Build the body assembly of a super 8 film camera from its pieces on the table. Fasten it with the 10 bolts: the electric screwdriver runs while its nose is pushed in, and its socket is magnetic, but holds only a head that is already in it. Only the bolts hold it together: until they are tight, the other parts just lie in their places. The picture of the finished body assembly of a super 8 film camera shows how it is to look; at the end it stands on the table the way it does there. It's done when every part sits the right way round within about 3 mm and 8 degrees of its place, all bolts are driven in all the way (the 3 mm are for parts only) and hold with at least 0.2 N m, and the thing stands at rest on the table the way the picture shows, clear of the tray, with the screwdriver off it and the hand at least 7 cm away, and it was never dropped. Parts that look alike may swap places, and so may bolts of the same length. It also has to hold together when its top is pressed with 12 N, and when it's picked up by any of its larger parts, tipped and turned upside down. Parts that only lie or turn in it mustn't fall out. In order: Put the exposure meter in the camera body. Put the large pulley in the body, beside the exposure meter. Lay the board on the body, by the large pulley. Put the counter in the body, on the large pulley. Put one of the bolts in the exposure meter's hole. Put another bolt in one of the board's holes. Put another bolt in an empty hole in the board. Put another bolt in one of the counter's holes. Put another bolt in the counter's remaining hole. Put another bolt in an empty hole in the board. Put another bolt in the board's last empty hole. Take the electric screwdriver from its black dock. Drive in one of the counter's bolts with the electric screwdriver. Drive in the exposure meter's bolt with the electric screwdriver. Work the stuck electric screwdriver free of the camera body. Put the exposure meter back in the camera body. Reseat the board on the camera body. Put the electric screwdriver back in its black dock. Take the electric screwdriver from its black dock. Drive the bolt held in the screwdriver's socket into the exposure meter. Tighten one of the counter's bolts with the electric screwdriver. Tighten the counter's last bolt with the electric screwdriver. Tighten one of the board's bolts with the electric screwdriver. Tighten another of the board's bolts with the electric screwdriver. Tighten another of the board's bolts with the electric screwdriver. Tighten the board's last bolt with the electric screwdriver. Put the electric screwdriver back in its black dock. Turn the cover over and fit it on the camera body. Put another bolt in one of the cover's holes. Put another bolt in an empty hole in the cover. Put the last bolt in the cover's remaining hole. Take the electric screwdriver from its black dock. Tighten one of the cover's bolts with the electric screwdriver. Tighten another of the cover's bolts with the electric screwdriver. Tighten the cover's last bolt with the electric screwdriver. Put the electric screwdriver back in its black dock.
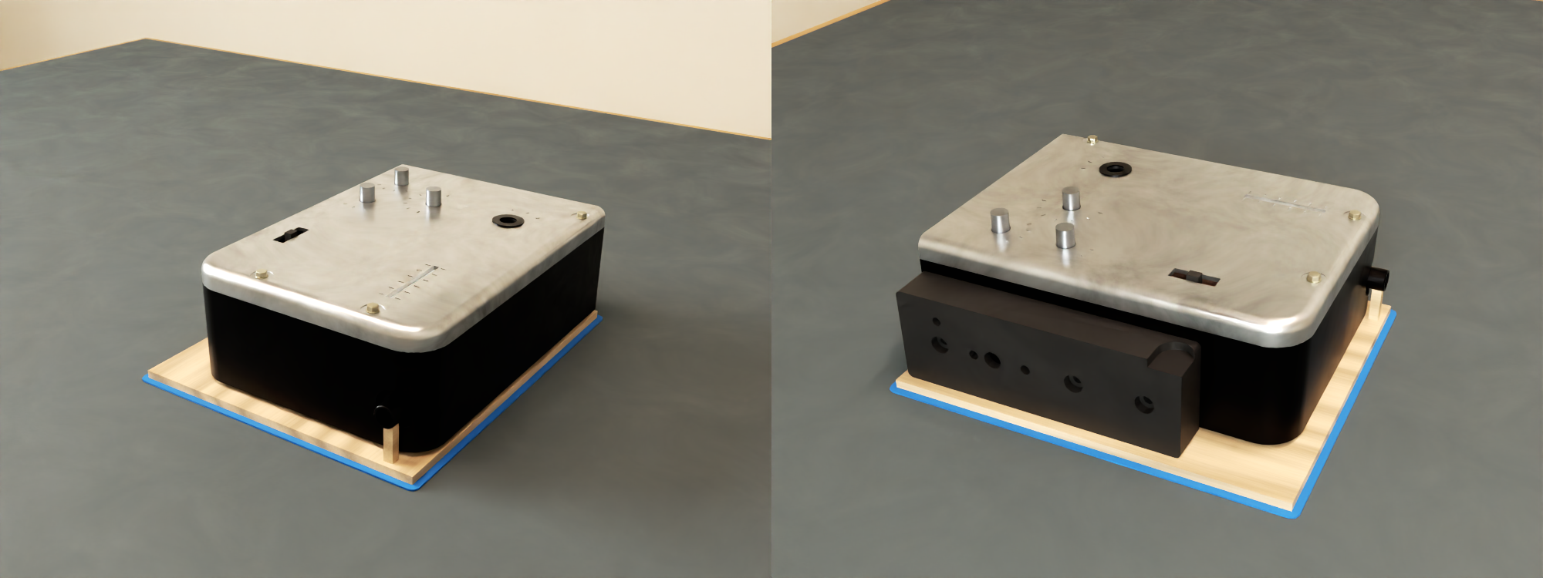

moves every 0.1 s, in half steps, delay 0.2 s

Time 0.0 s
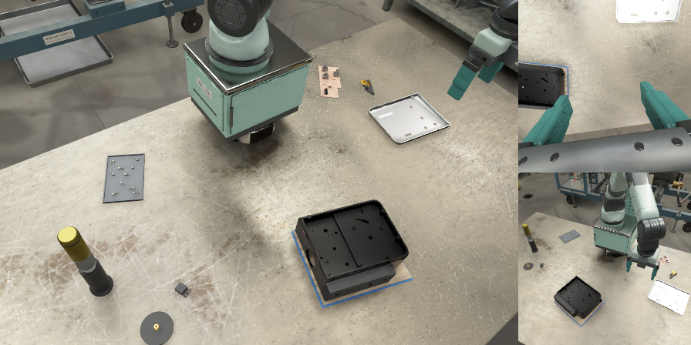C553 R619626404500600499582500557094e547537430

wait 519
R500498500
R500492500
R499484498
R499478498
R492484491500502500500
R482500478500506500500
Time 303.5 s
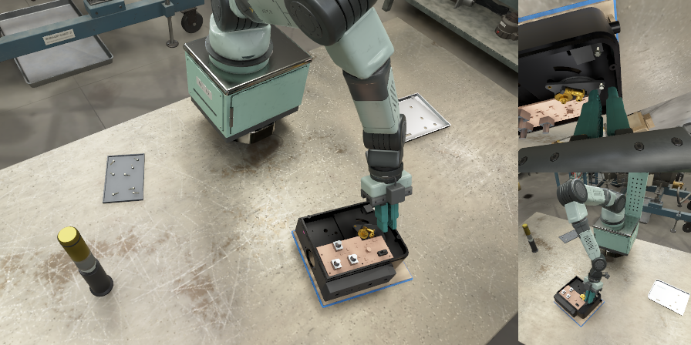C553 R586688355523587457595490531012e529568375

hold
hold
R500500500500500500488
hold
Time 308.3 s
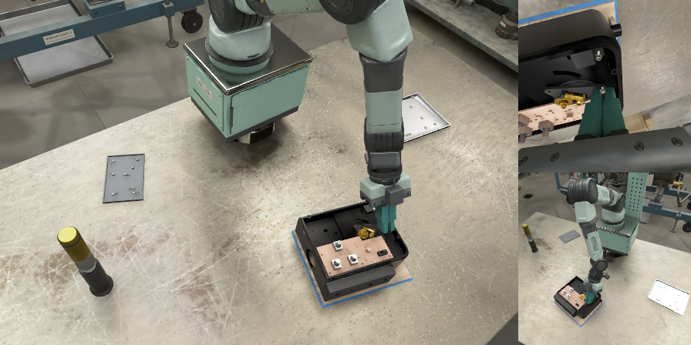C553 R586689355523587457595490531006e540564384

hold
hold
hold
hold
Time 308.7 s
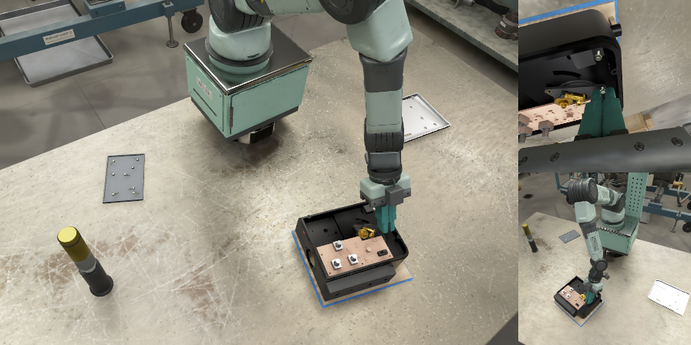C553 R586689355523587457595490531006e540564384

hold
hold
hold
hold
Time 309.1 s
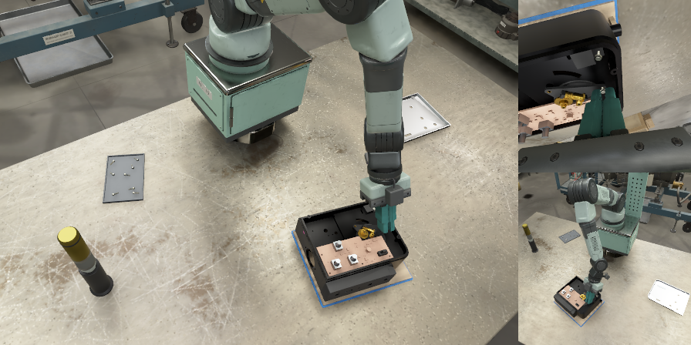C553 R586689355523587457595490531006e540564384

hold
hold
hold
hold
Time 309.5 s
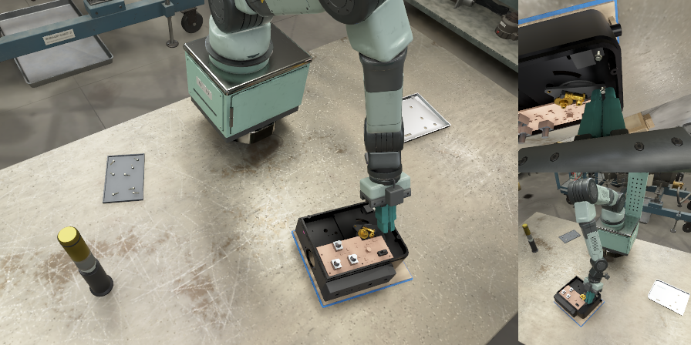C553 R586689355523587457595490531006e540564384

hold
hold
hold
hold
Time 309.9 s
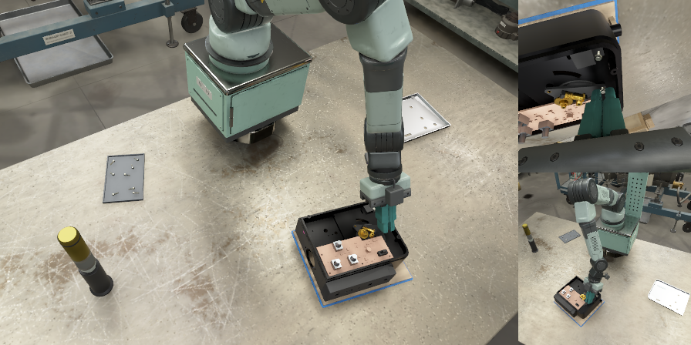C553 R586689355523587457595490531006e540564384

hold
hold
hold
hold
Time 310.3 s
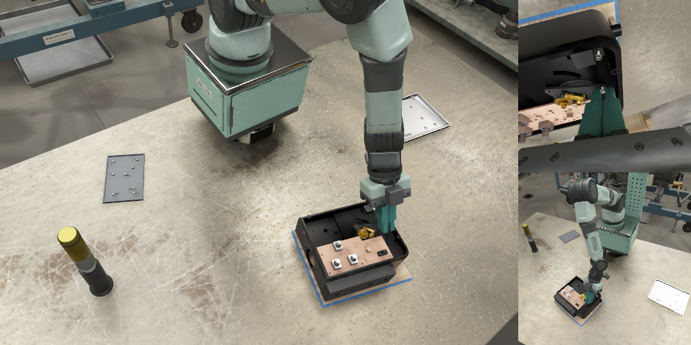C553 R586689355523587457595490531006e540564384

hold
hold
hold
hold
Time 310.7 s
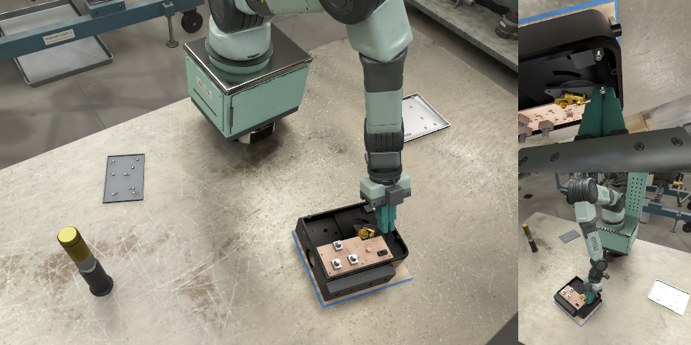C553 R586689355523587457595490531006e540564384

hold
hold
hold
hold
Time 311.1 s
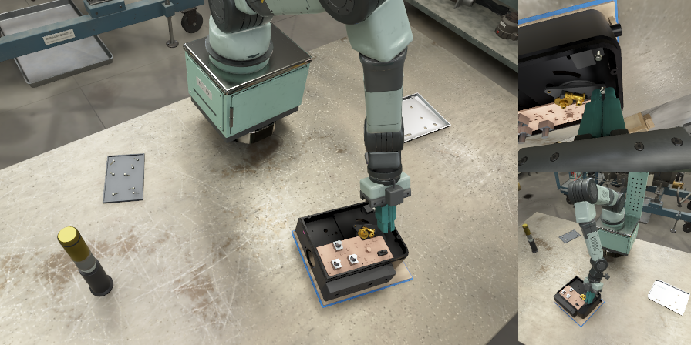C553 R586689355523587457595490531006e540564384

hold
hold
hold
hold
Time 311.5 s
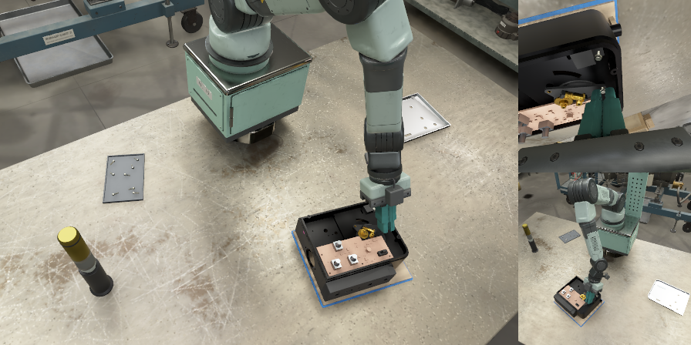C553 R586689355523587457595490531006e540564384

hold
hold
hold
hold
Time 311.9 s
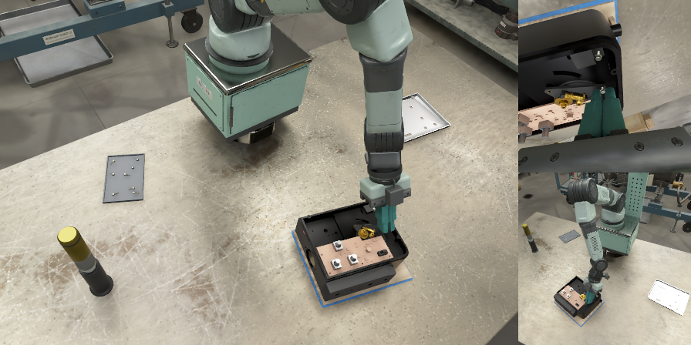C553 R586689355523587457595490531006e540564384

hold
hold
hold
R500500500501500502500
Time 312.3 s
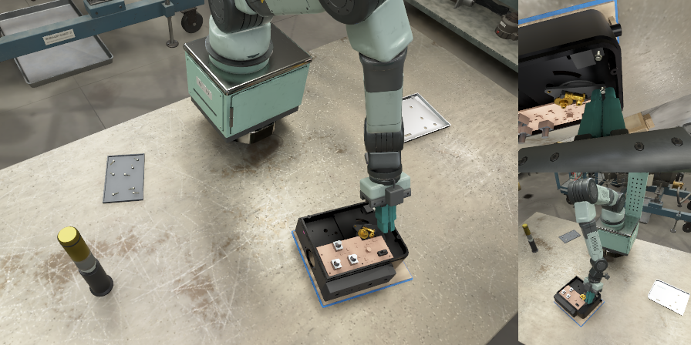C553 R586689355523587457595490531006e540564384

R500500500505500504500
R500502500511500507500
R500500500514500508500
R500500500512500509500
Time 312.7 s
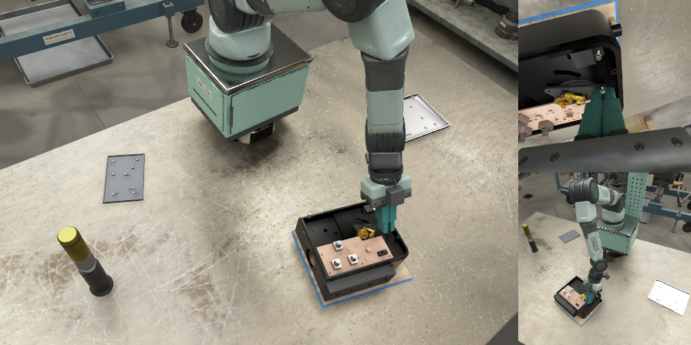C553 R586689355522588458595491531006e541563385

R500496500508500505500
R499494503
R500492500
R500492500
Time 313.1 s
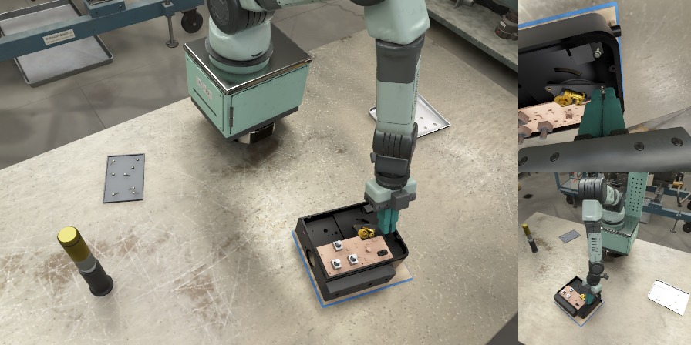C553 R586689354517592466595493530006e547561391

R500490500
R500486500
R501480497
R501474490498498501500
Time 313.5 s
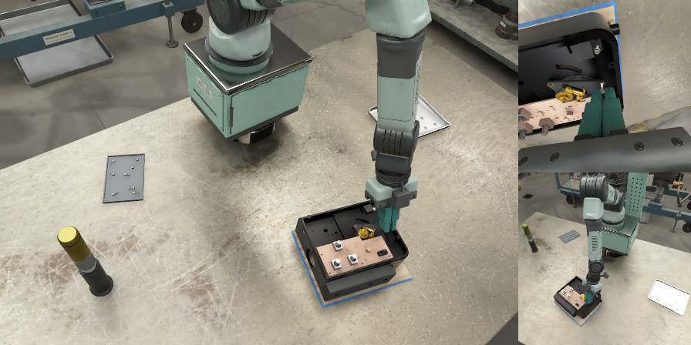C553 R586687355518592466595493530006e547558394

R503478470499494503500
R503482448499488506500
R506490433497486507500
R500494427498486508500
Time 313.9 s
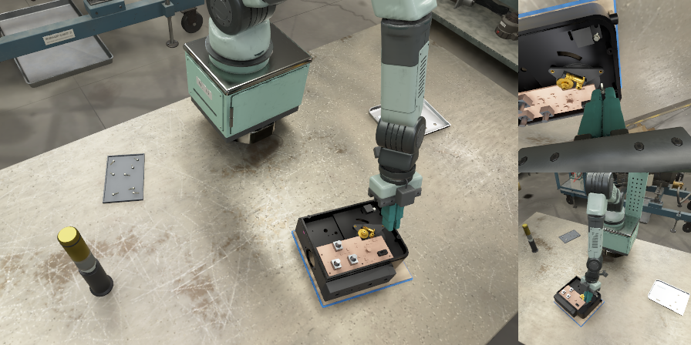C553 R586683352517592466594494532006e550556399

R502504447499488506500
R501510467499492503500
R500518486498496501500
R500522496
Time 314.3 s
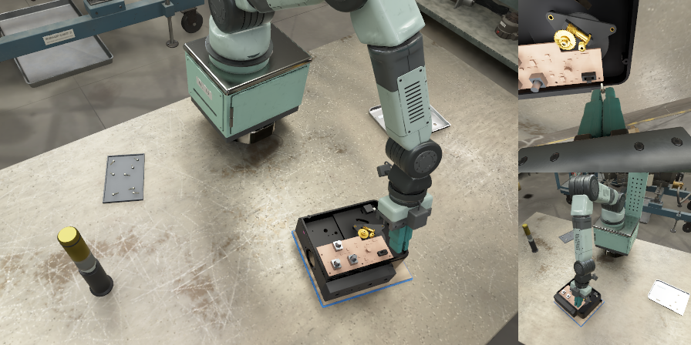C553 R587682338516593466591499541006e538561385

R500516500
R500508500
R500506500
hold
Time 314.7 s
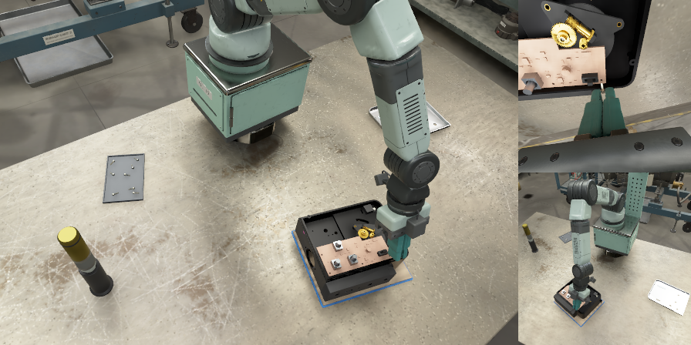C553 R587685337516593466590500543006e540564383

R500500500
hold
Re660506636
Re661506638
Re661506638
Re661506638
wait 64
R500502500
R499504498
R499504498
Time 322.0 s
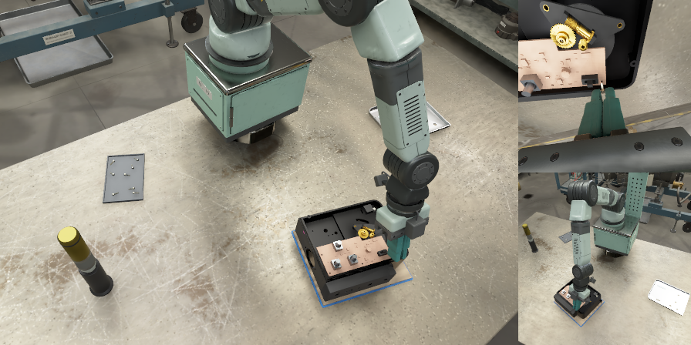C553 R587686336516593466590500543006e540565383

R500504500
hold
hold
hold
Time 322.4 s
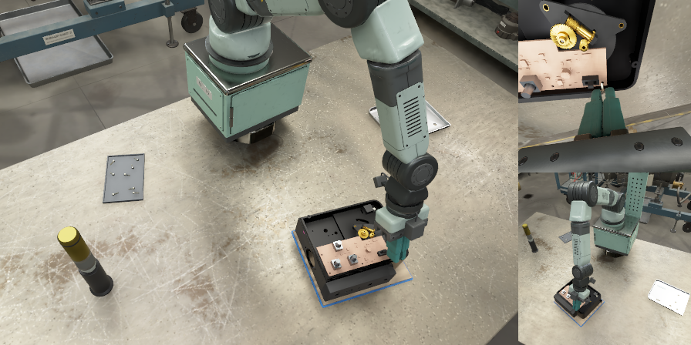C553 R587687336516593466590500543006e540565383

hold
Re485504488
hold
hold
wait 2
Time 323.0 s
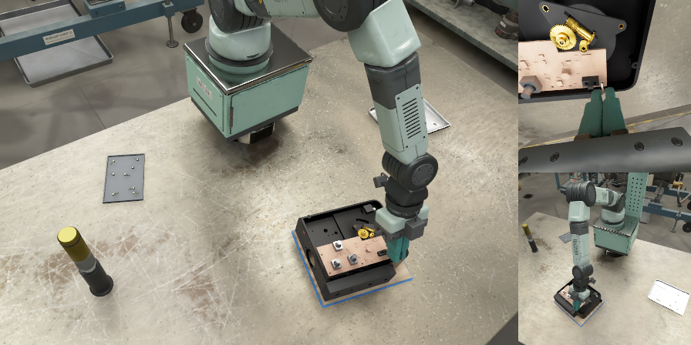C553 R587687336516593466590500543006e539566382

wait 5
R500500500499500498500
R500500500493500497500
R500502500493500497500
R501502502496500498500
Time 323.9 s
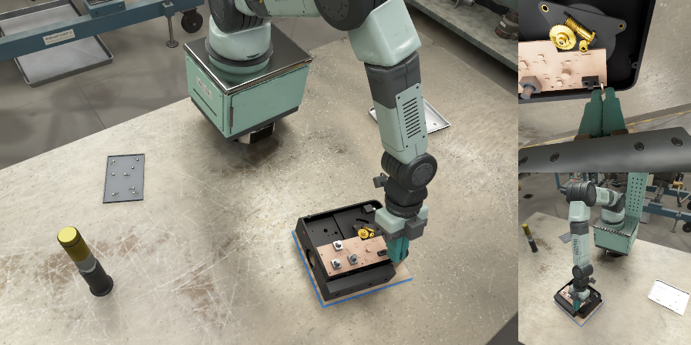C553 R587687336517592465591500542006e539566382

R500504500
R500504500
R500506500
hold
